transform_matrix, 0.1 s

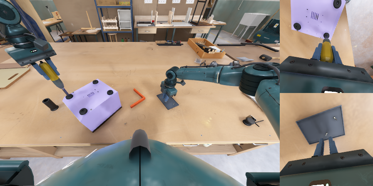R 538 -178 45, 0 1 -100, -93 -36 0, 17. L 448 384 308, 0 0 -100, -83 56 0, 29. Base. Head 0 46. Camera 109 0 543, 69 0 -72, 0 -100 0
right matrix: 0.356 -0.934 -0.001 0.538 -0.934 -0.356 0.013 -0.178 -0.012 -0.004 -1.000 0.045; gripper: 0.017
left matrix: -0.558 -0.830 0.002 0.448 -0.830 0.558 0.004 0.384 -0.005 0.001 -1.000 0.308; gripper: 0.029
base: 0.000 0.000 0.000
head: 0.001 0.803

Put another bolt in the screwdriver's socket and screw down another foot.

right matrix: 0.356 -0.934 -0.002 0.539 -0.934 -0.356 0.013 -0.178 -0.012 -0.003 -1.000 0.044
left matrix: -0.558 -0.830 0.001 0.448 -0.830 0.558 0.002 0.385 -0.002 0.000 -1.000 0.303; gripper: 0.000
head: 0.002 0.801
